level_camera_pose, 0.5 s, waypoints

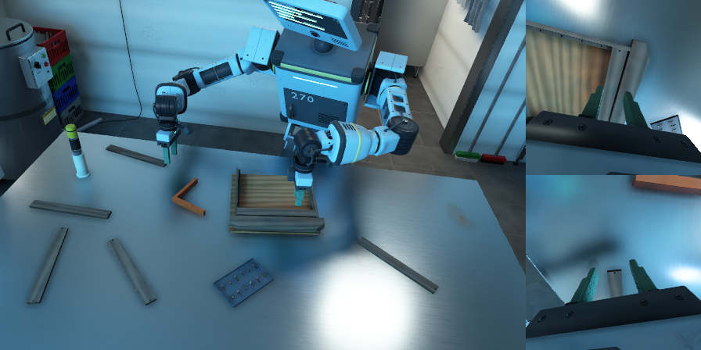R -285 888 1188, 0 100 -8, -20 -8 -98, 56. L 174 830 929, 0 100 -1, 3 -1 -100, 36. Base. Camera 937, 5 63 78, 100 -7 0
R429722547500600492480492402056 L543708482500600499503499400036 B500500500

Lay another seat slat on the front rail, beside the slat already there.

R427724549501600500466501406056
